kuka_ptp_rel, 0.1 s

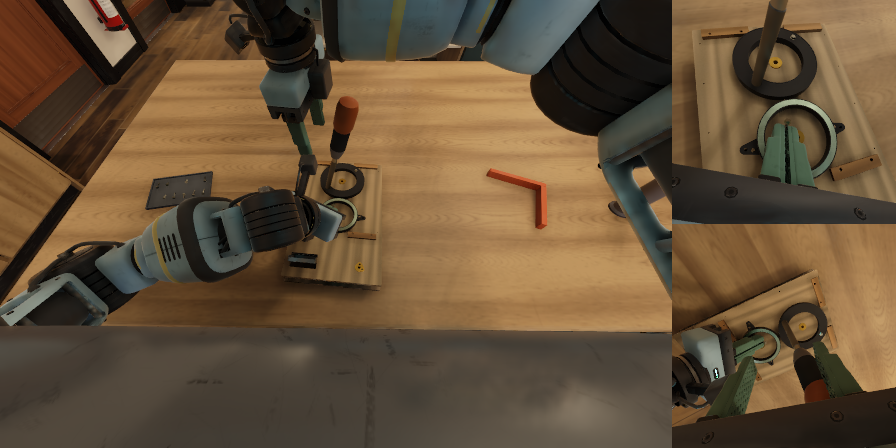R joints 135 -2 -93 70 -83 96 -4, 541 46 205, 9 -12 -99, 96 -26 12, 62. L joints 78 27 -67 124 25 -83 -130, 485 17 50, 58 -33 -75, -50 -87 0, 2. Torso joints 346. Base. Camera 202 1 471, 51 1 -86, 1 -100 0

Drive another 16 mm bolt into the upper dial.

R: PTP_REL {A1 -0.20, A2 0.04, A3 -0.12, A4 0.29, A5 -0.13, A6 -0.21, A7 0.24}
L: GRIP(0.0)
